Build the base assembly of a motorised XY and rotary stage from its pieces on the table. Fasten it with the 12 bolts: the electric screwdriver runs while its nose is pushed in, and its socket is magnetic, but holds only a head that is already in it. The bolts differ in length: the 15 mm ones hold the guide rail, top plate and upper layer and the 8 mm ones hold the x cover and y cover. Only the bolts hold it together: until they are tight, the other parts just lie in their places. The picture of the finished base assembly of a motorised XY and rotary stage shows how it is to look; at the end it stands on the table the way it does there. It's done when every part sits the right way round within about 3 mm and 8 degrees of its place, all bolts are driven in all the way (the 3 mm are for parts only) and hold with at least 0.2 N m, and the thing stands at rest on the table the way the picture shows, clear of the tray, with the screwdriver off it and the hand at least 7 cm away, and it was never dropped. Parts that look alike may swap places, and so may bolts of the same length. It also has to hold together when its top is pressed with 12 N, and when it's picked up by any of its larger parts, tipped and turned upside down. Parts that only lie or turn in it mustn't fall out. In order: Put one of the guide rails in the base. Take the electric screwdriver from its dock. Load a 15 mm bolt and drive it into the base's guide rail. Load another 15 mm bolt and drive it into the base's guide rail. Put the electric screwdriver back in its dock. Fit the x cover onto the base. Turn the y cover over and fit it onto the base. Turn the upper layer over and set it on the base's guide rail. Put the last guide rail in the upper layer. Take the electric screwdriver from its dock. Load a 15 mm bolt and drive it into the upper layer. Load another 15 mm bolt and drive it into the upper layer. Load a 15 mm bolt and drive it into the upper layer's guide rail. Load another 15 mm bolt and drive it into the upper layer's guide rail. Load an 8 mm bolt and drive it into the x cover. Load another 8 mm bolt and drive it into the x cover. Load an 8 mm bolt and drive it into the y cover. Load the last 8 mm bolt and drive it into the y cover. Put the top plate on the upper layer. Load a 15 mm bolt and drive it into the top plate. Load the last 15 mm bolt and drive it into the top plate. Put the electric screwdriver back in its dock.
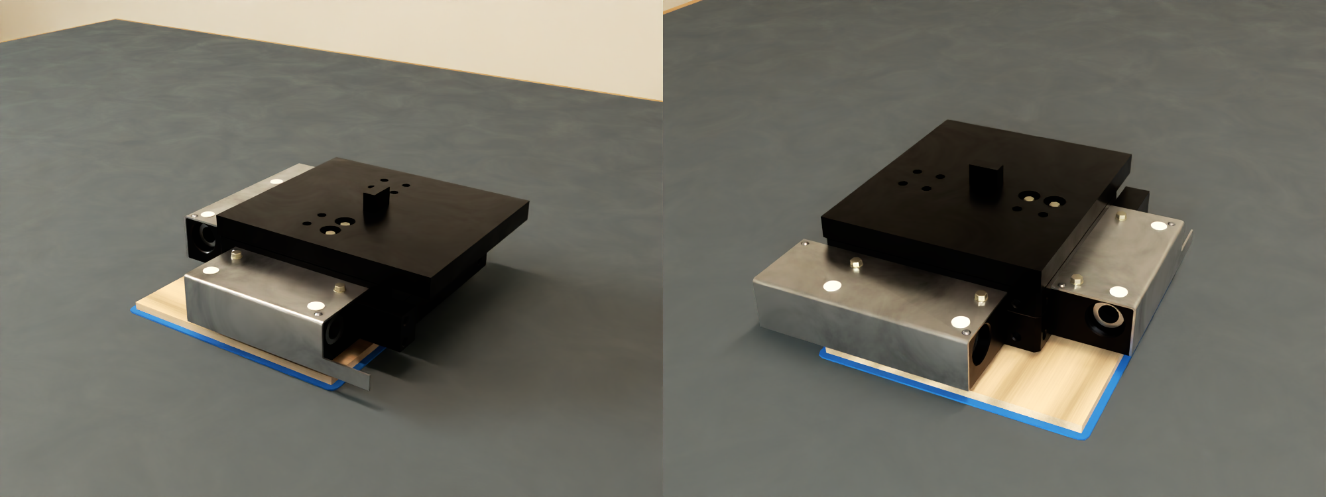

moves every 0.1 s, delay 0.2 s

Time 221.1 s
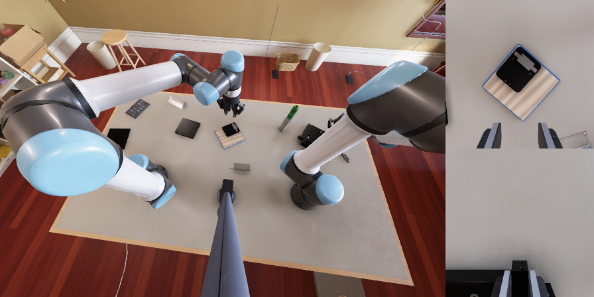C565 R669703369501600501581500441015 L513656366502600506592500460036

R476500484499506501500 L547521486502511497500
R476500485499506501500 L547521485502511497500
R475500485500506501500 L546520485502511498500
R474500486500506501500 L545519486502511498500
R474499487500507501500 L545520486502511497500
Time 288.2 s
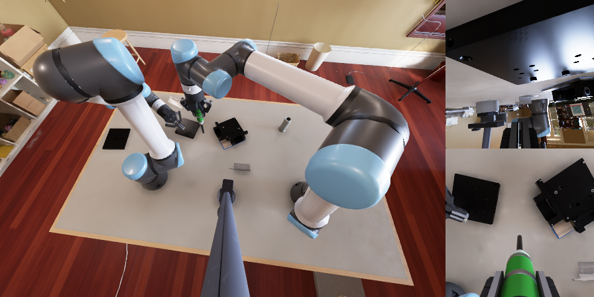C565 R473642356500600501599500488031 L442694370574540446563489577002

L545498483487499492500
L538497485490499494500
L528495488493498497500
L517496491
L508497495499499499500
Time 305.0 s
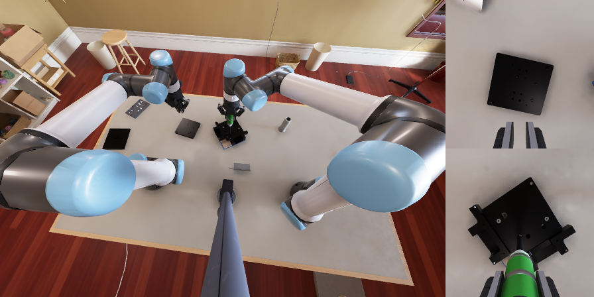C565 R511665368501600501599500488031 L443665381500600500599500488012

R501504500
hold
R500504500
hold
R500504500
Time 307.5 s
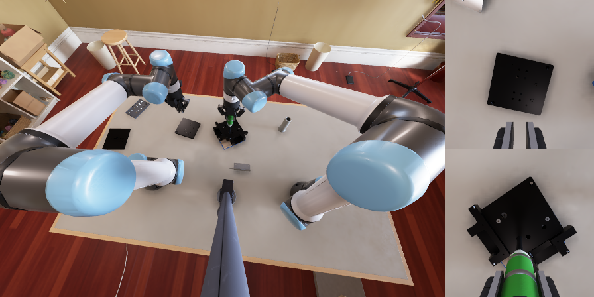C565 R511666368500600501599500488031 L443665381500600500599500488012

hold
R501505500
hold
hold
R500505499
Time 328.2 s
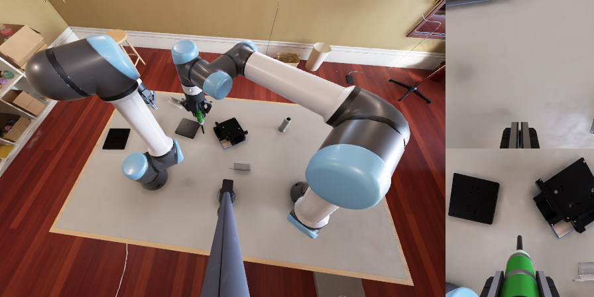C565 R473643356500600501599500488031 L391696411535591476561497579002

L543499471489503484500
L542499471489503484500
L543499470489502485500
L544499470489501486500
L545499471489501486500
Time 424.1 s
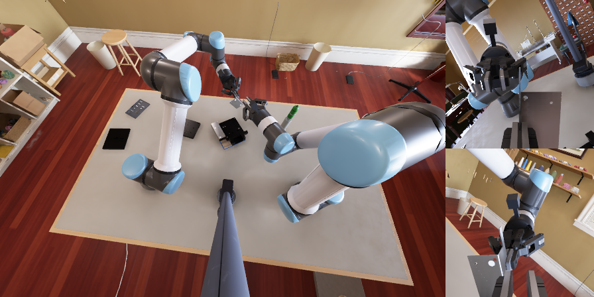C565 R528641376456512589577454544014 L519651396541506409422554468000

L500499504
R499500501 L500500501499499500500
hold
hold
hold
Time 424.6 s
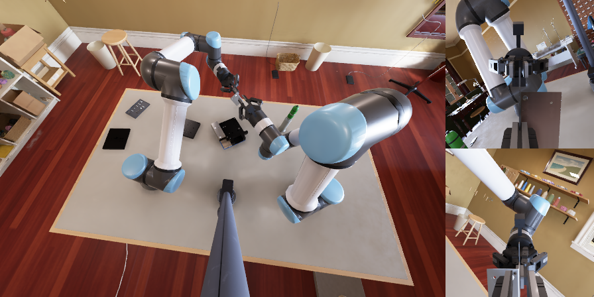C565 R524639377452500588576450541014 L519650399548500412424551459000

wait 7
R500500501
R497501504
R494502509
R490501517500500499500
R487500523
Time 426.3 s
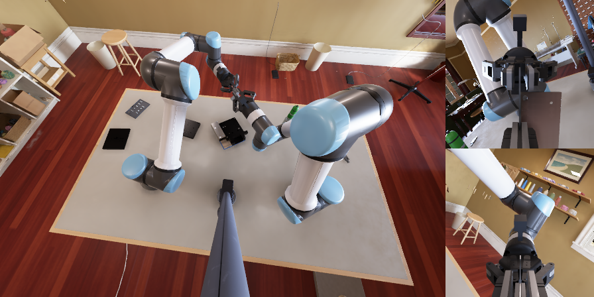C565 R517640390453501588576449541014 L519650399547501412424551459000

R498500505
R499500502
hold
hold
hold
hold
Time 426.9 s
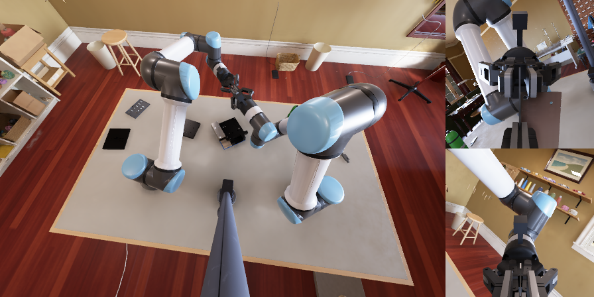C565 R515640393453501588576449541014 L519650399548501412424551459000

hold
R499499500
R499499501
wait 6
R500500500500500500486
hold
hold
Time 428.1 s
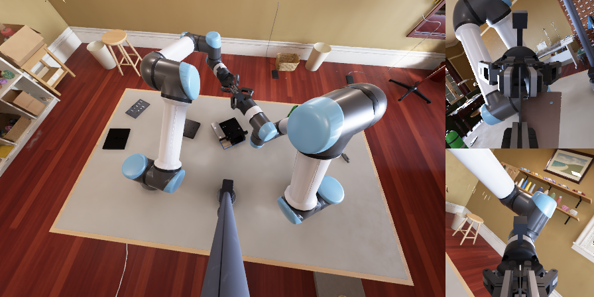C565 R515640393453501588576449541014 L519650399548501412424551459000

hold
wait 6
L500500500500500500514
L500500500500500500512
hold
R500500500
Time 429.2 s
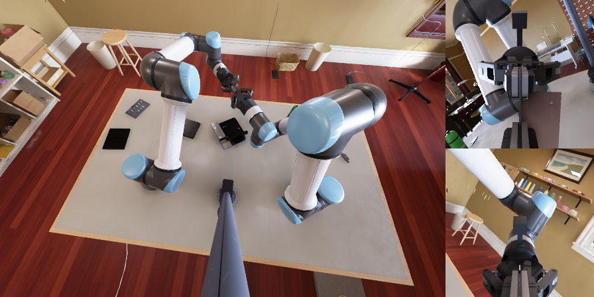C565 R515640393453501588576449541000 L519650399547501412424551459006

hold
hold
L498500504
L495500509
L491500516
L487498523
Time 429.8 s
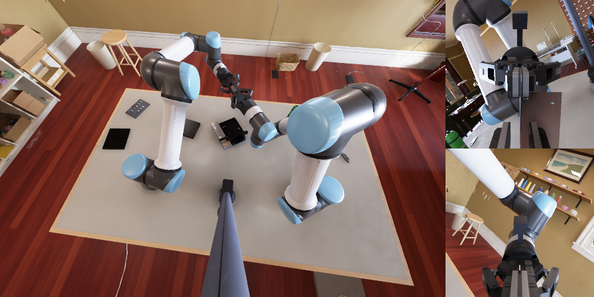C565 R515640393453501588576449541000 L518650400547501412424551459018

L487499523
L490499518
L495500510
hold
hold
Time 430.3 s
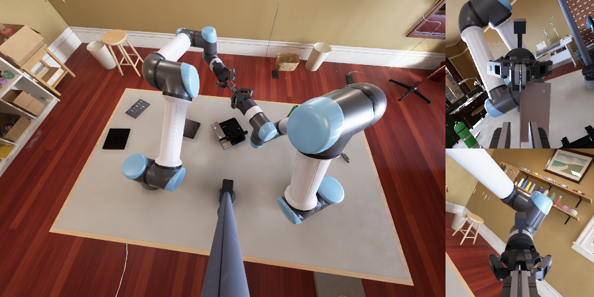C565 R515640393453501588576449541000 L513650410548501412424551459018

hold
hold
L499500500
hold
L500500500
hold
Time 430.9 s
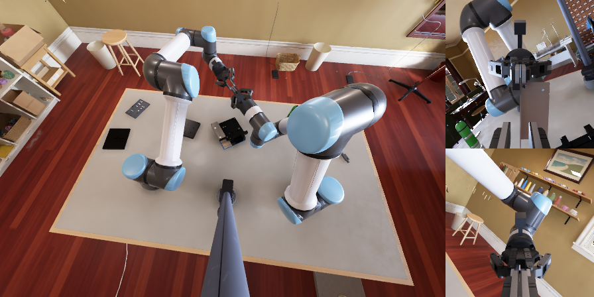C565 R515640393453501588576449541000 L512650411547501412424551459018

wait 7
R501501499499500500500 L499500499501500498500
R502502497495500502500 L496499498504501496500
R504505495489501505500 L492499496509502492500
R507508492483502508500 L489499494514504486500
R508510490479504510500 L485499493517505483500
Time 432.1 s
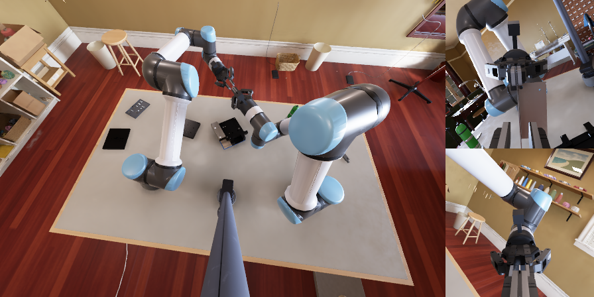C565 R515641393453504588577453543000 L511650411547502412426556462018

R509510488477505510500 L483500493519506482500
R509510487476506510500 L483500492520507482500
R509511487475507510500 L484499491520507482500
R509511488476508510500 L483498491519508482500
R510511488477509510500 L483499492519509483500
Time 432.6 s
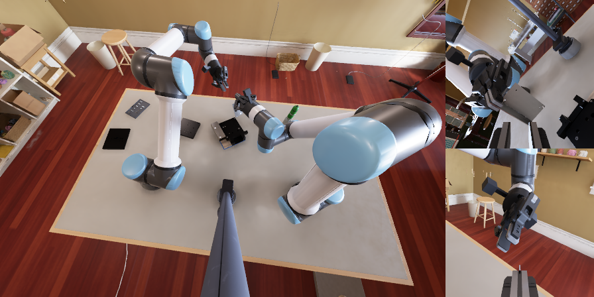C565 R520646387457530585587488548000 L502650407540517410447585493018

R509510487477511509500 L484499492518509484500
R509510487477512508500 L484498492518510483500
R509510487478512508500 L483499493519510484500
R510510488478513507500 L483500492518510485500
R510510488478514507500 L483500492518511485500
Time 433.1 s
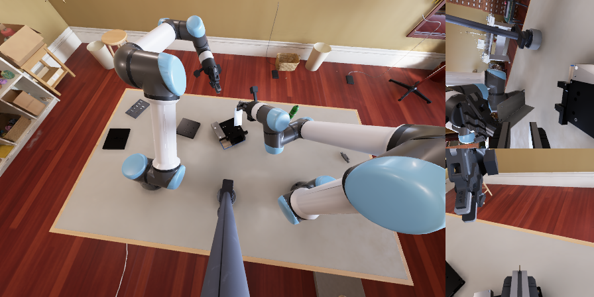C565 R525652380464557574593522528000 L493649402534535413480593530018

R510511487479515506500 L484500492518512485500
R510511487480516505500 L484499492518513486500
R510510488480517504500 L484500492517513487500
R510509488480518504500 L483500492518514487500
R509510488480518503500 L482501493518514488500
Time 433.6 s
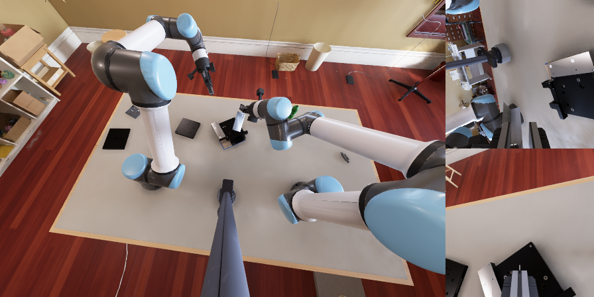C565 R530659374474579556592538490000 L484649398529554421515579559018

R509510488481519502500 L482502493517515489500
R509510487482519501500 L482504493517516489500
R509510487482520500500 L482507492518517489500
R509510488482520499500 L481508492519518489500
R509510488483520498500 L481509492518518491500
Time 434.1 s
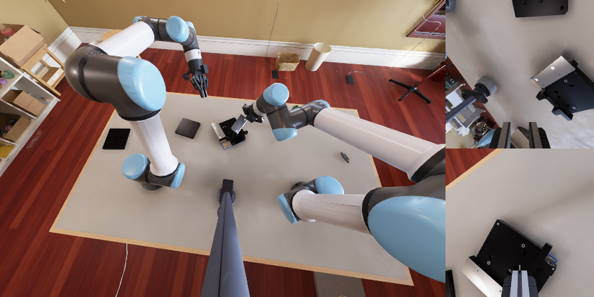C565 R535664367486593533578531446000 L475651394523571434550550571018

R510510487484521497500 L481509492518519492500
R509512488485519496500 L480510492518519493500
R507515490487516497500 L480509492517519494500
R504521493491512497500 L480509491517520495500
R502528497495506498500 L481509491517520496500
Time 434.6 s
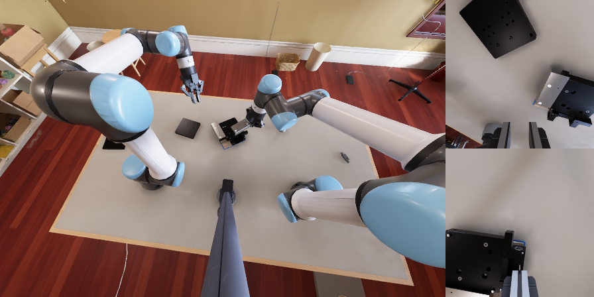C565 R540671360498600507552507415000 L464656390516587453579516559018

R501534499498503500500 L481509491516520497500
R501535500500501501500 L481508492516520499500
R500531500 L480508492515520500500
R500527500 L480508492515520501500
R500522500 L481508492514520502500
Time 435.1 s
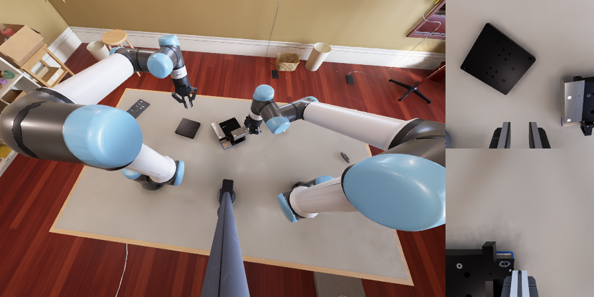C565 R541687359500600499544499410000 L453661385509597476596498526018

R500516500 L483507492514519503500
R501512499 L486506493512516503500
R501508500 L490504495508511502500
R500505500 L494503497504506502500
L498501499502502501500
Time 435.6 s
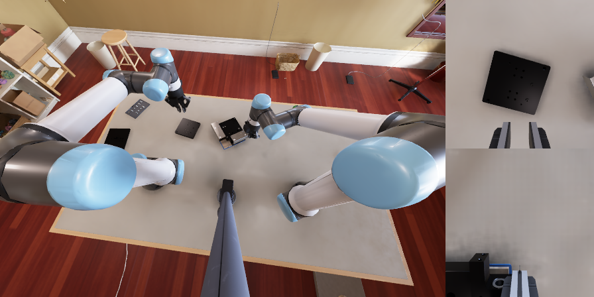C565 R541697359500600500544500410000 L444665381501600498600499492018

hold
hold
hold
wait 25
R499503502
R498509504500500499500
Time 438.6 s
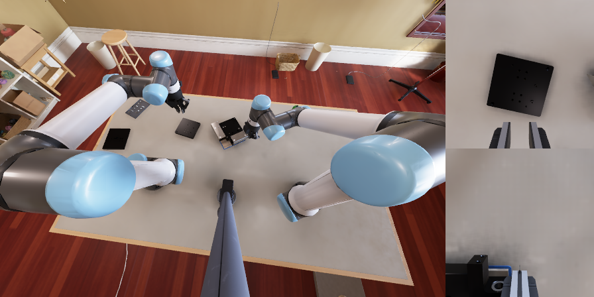C565 R541698359500600500544500410000 L443666381500600501599500488018

R498513504
R498513503
R499510502
R500508501
R500506501
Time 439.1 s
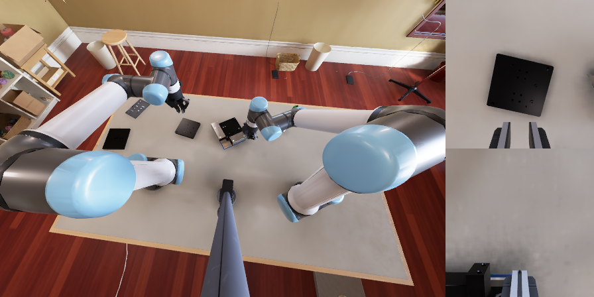C565 R541703360501600500544500410000 L443666381500600501599500488018

R499505500
R500503500
R500502500
hold
hold
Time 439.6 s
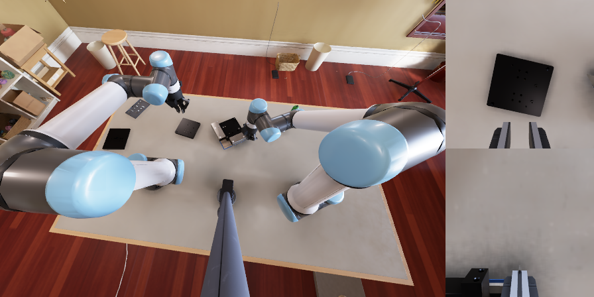C565 R540706361500600500545500410000 L443666381500600501599500488018

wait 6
R500500500
R500497500
R500497500
hold
R500501500
R500503500
R499503500
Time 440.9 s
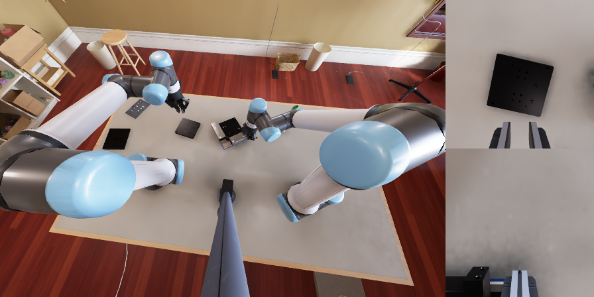C565 R540705361501600500544500410000 L443666381500600501599500488018

hold
R500501500
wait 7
R500500500
R500498500500501500500
R500497499
hold
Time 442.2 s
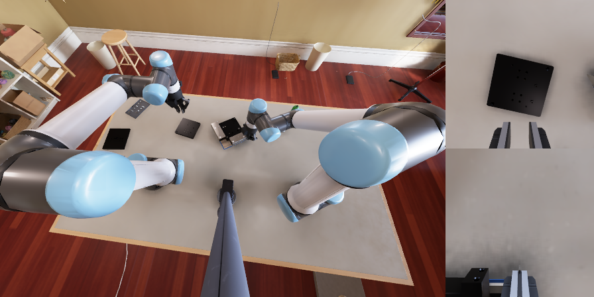C565 R540706361500600500544500410000 L443666381500600501599500488018

R500500500
R500503501
R500504501
hold
R500501500
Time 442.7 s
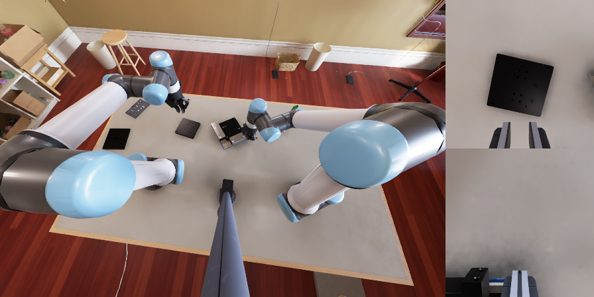C565 R540706361500600500544500410000 L443666381500600501599500488018

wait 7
R500501500500501500514
R500501500500501500508
R500501500500500499500
hold
R500500500500500500500
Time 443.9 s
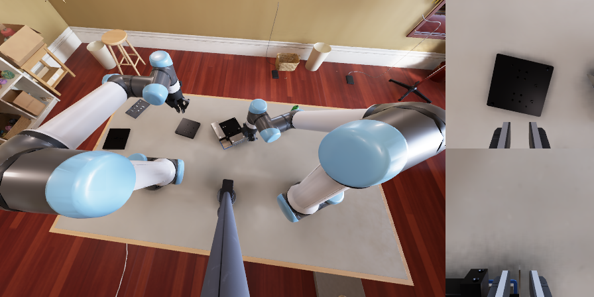C565 R540706361500600501543500410013 L443666381500600501599500488018

hold
R500499500
R500497500
R500495500
R500492500
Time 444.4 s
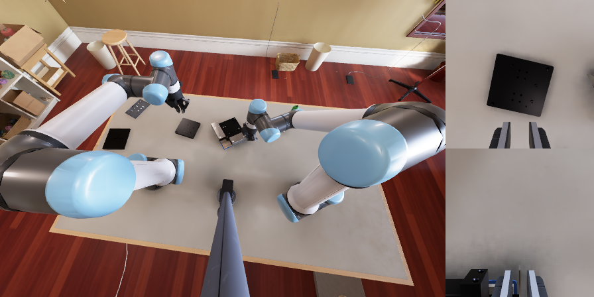C565 R540706361501600501543500410014 L443666381500600501599500488018

R500488499
R500480499
R500474500
R501473500
R501477499
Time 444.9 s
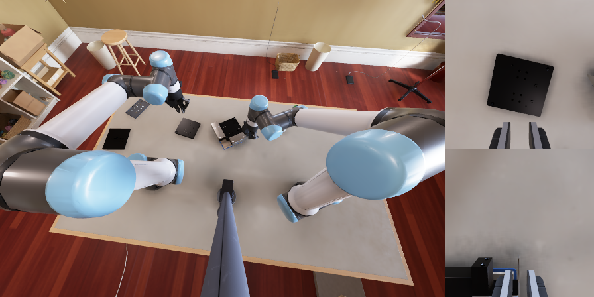C565 R540698360501600501543501410014 L443666381500600501599500488018

R500485500
R500492501
hold
hold
hold
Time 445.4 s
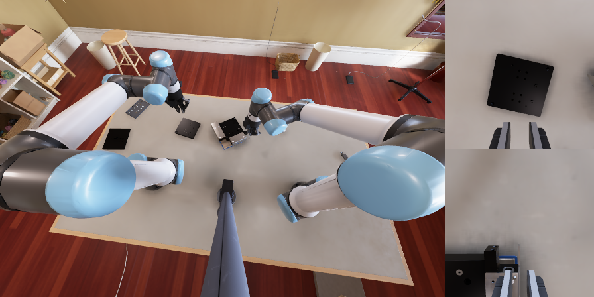C565 R541689360501600501543501410014 L443666381500600501599500488018

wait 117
L500501500500501500539
R503499500500498500500 L501502500500504500500
R507497500500496500500 L502503499500508500500
R512494500500494500500 L503505499500515500500
R518491501500491500500 L503507498500522500500
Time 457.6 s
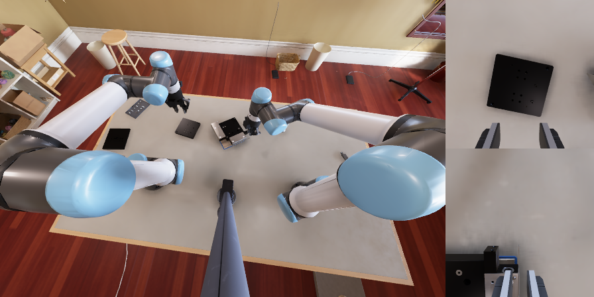C565 R541689360501600501545500411014 L443666381500600501599500486054

R524489502500487500500 L504508498500526500500
R529487502500484500500 L505509497500528500500
R529487501499483500500 L505509497500527500500
R529486500499483499500 L505508497500527500500
R530486501500484499500 L505509497500527501500
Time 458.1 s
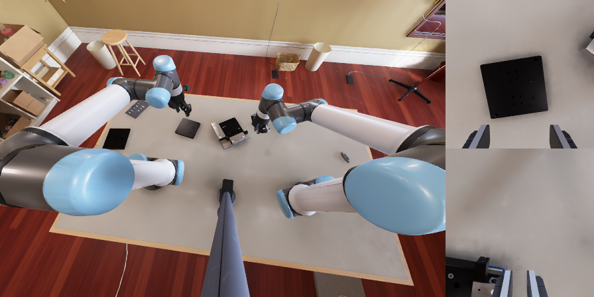C565 R552684361500600501562501421014 L445670379500600500585500448057

R531486502500483499500 L504510497500528501500
R530486501499483499500 L504509497500527500500
R530486501499483499500 L505508497500527499500
R530486501500483500500 L505508497500527500500
R531486501500483500500 L505509497500528500500
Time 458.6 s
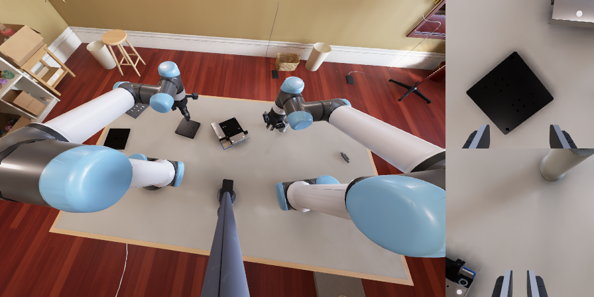C565 R568677361500600501584501445014 L448675378500600500547500412057

R530487502499484499500 L505508497500527500500
R529487502499484499500 L505508497500527500500
R526487502500486499500 L505509497500526500500
R522489501500488499500 L504509497500525500500
R516492501500491499500 L503507498500520500500
